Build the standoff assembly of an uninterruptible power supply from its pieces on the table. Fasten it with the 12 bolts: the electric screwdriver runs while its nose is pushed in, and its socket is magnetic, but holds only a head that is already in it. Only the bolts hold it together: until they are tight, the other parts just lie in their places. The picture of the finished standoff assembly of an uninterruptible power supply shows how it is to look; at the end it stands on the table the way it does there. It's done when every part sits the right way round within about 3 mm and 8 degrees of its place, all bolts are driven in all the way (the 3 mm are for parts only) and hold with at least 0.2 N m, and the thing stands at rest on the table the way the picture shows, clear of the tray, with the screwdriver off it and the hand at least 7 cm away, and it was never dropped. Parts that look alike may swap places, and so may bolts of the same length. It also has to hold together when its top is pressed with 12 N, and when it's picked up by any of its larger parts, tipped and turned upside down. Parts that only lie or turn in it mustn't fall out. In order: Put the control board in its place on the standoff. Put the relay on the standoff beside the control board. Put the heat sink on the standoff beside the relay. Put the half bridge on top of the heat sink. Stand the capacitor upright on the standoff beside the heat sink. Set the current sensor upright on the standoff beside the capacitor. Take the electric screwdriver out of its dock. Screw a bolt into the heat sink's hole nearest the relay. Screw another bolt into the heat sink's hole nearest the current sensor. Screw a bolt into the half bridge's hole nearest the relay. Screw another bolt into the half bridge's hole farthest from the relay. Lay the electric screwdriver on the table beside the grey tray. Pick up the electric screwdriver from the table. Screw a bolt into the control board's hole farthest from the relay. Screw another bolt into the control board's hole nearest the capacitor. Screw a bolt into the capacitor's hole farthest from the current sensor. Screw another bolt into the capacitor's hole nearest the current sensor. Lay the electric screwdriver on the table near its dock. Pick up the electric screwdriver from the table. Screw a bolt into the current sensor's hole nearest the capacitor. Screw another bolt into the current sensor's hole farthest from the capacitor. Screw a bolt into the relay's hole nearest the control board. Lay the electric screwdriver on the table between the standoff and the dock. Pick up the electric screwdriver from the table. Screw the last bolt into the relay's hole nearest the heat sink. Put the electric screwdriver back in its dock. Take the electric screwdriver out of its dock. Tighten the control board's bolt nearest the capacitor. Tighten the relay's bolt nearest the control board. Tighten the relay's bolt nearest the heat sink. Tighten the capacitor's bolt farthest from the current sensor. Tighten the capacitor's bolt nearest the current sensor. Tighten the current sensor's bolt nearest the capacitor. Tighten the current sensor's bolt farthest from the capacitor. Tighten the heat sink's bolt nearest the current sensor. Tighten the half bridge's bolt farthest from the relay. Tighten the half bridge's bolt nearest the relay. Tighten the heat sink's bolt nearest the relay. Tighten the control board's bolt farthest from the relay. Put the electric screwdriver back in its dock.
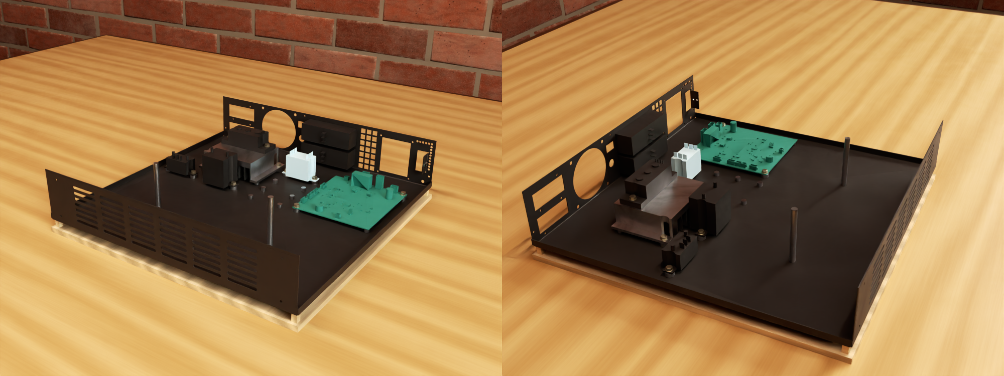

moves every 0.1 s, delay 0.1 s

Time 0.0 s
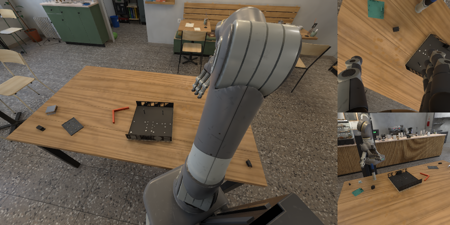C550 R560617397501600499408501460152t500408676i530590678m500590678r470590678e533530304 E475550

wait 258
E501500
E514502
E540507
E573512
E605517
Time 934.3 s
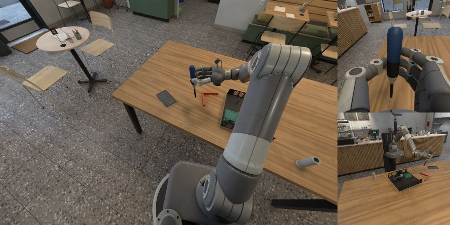C556 R540641411408531524530518594026t500474675i530523677m500523677r470523677e570557325 E512556

R448502509509499508500
R450502509508500508500
R454506509508500508500
R458513508508500507500
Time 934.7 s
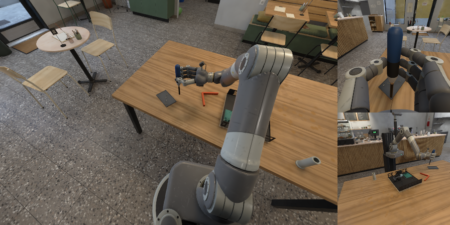C556 R517642416405516526527509596026t500474675i530523677m500523677r470522677e565561330 E512556

R466521507506500505500
R475526504504500503500
R484525502503500502500e496522514
R492520501502501502500
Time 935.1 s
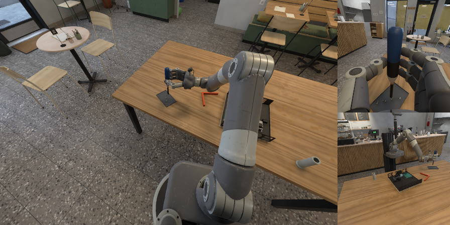C556 R501650419404506526526502597026t500474675i530523677m500523677r470522677e563570337 E512556

R497512501
R499505500
hold
hold
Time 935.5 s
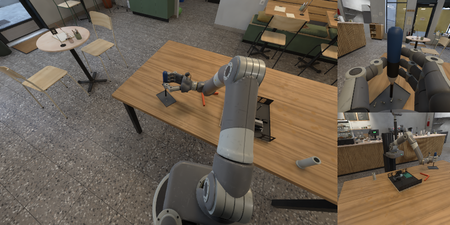C556 R499656419404503527527501596026t500474675i530523677m500523677r470522677e563575340 E512556

hold
hold
hold
Rr500487496
hold
hold
hold
hold
hold
hold
hold
hold
Rm500487496
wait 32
R501501500
R502504500
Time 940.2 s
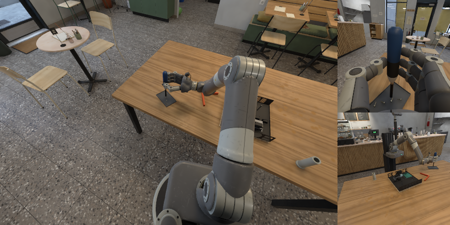C556 R499656419404504527527501596026t500474675i530523677m500523678r470522677e563575340 E512556

R503507500
R504509500
R503509500
R501506500
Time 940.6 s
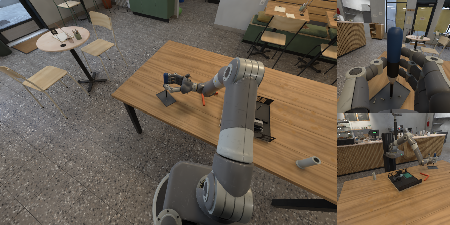C556 R500660419404504527527501596026t500474675i530523677m500523678r470522677e564577341 E512556

R500502500
R500501499
hold
hold
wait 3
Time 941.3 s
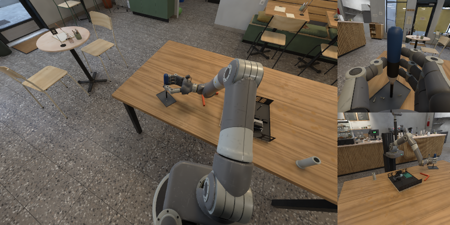C556 R500661419404503527527500596026t500474675i530523677m500523678r470523677e564579342 E512556

R499501500
R496500501500498500500
R493500502500496500500
R490500504499494500500
R488500504500493500500
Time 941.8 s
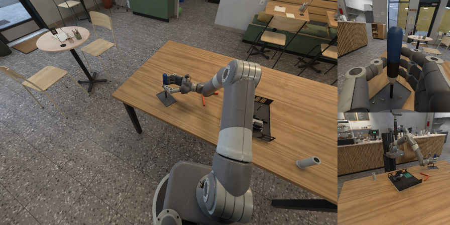C556 R498661420403504523523501597026t500474675i530523678m500523678r470522677e563580343 E512556

R486500505500492500500
R486500505500492500500
R485500505500493500500
R485501504500493501500
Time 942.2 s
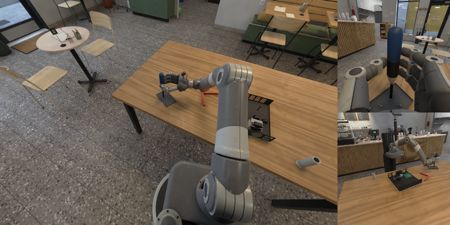C556 R492661422401504511511501599026t500474675i530523678m500523678r470522677e560585346 E512556

R486501505500492501500
R488501505500493501500
R488501504500494500500
R488500504500496500500
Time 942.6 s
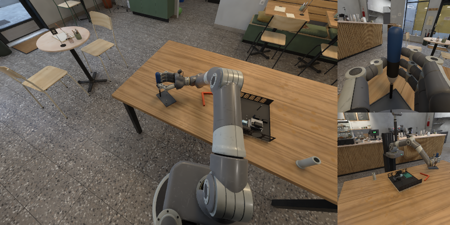C556 R486661424400504498498501600026t500474675i530523678m500523678r470522677e556594350 E512556

R490500504500498501500
R492500503
R493500502
R494498501
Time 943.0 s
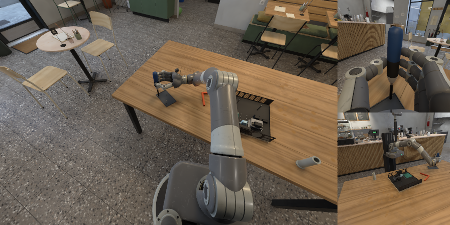C556 R482661425400504496496501600026t500473675i530523678m500523678r470522677e554597350 E512556

R497495501
R499493499502500500500r500488496
R497492492506499497500e494482496
R493493484511497492500
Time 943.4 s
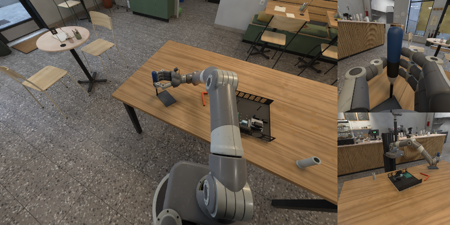C556 R481660425400505496496499600026t500474675i530523678m500523678r470522677e554595350 E512556

R486496476518495488500
R484502470523492485500
R486506468524490483500
R489509469523488483500
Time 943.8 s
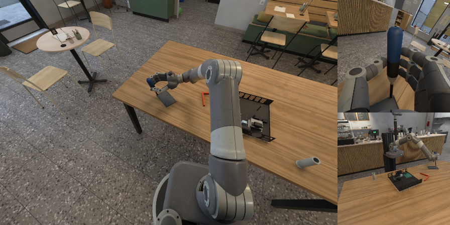C556 R475661414404526492484472595026t500473675i530523678m500523678r470522677e549580345 E512556

R493512470523486484500
R497515473521484485500
R501515476519481485500
R506514480516478485500
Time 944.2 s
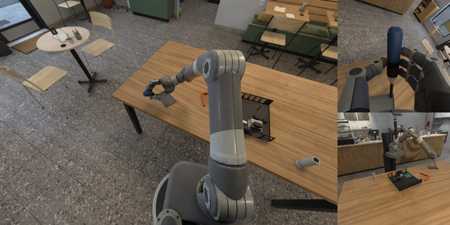C556 R473667401416552485456450575026t500473675i530523678m500522678r470522677e542567338 E512556

R512511484512475486500
R518509489508473487500e484507502
R521507493506472488500
R522505495506472488500
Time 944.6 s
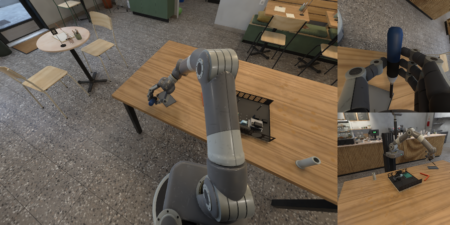C556 R480672394441573465420453537026t500473675i530523678m500522678r470522677e535567337 E512556

R524504497506472488500
R524505498506471489500
R524507501507471490500
R525507504508471492500
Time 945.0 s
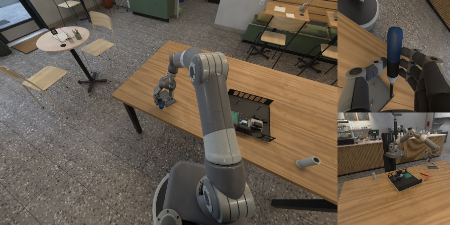C556 R491675393471584455407465494026t500473675i530523678m500522678r470522677e530571339 E512556

R527506506508471493500
R527506509507471494500
R526506512507472496500e492504501
R523507513506475498500
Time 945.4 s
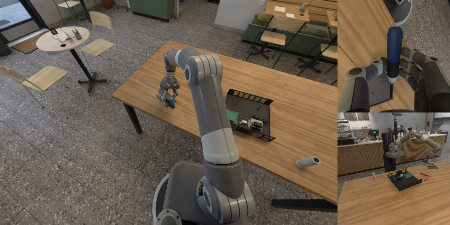C556 R501678397495590457414474456026t500473675i530523678m500522678r470522677e528572339 E512556

R516508509504483499500
R509510504502492499500
R503508501501497499500
R500505501501499500500
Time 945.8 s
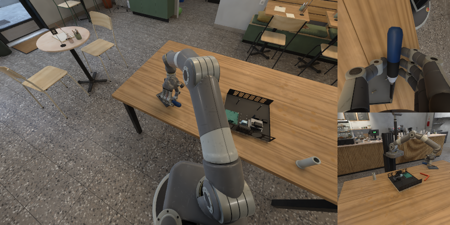C556 R507682400505592462426478436026t500473675i530523678m500522678r470522677e527575340 E512556

hold
R501500500
hold
hold
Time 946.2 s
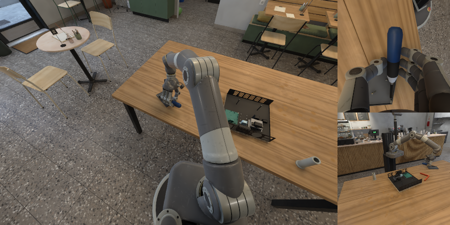C556 R507683400505593462426478436026t500473675i530523678m500522678r470522677e527575340 E512556

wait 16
Rt500524490
hold
hold
hold
hold
hold
hold
hold
hold
hold
Ri500487495
hold
hold
hold
R498499500
R495501501500500499500
R494501502
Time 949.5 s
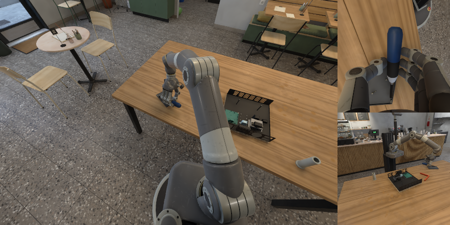C556 R506683400505593463426479436026t500474675i530523678m500523678r470522677e526575341 E512556

R495500502
R496500502499500500500
R497501503
R498502503
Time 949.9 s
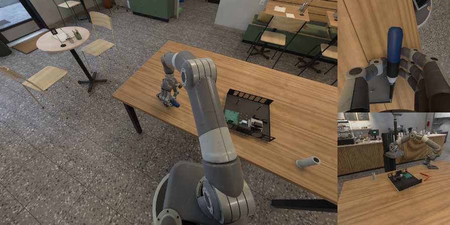C556 R504684401505592462426478437026t500473675i530523678m500522678r470522677e525577341 E512556

R499502501
R498501501
R498501502
R498501503
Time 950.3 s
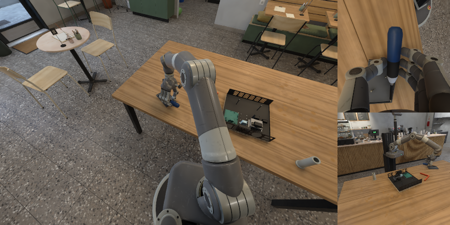C556 R504684402505593462426478437026t500474675i530523678m500523678r470522677e525578342 E512556

R498501502
R497501502
hold
R497501502
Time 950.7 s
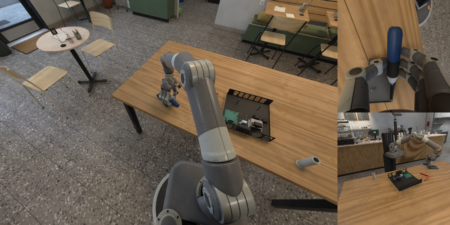C556 R504685403505593462426478436026t500474675i530523678m500523678r470522677e525579342 E512556

hold
R497500502i500486495
R497500502
R497500502
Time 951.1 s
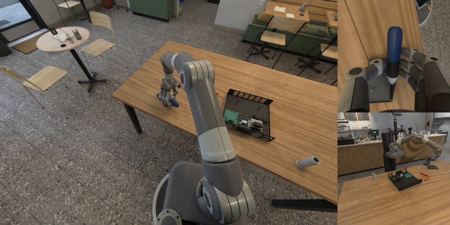C556 R503685403505592462426478436026t500474675i530523678m500523678r470523677e525580343 E512556

R497500502
Rr500488497
hold
R499498500
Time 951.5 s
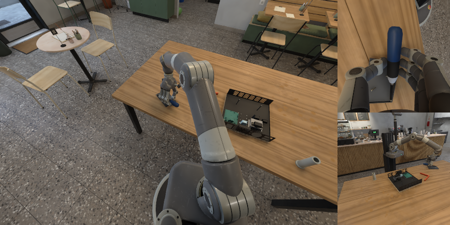C556 R503685404505592462426478437026t500474675i530523678m500523678r470523677e524580343 E512556

R500496498t500523491
R501494498
R503494499
R504493499
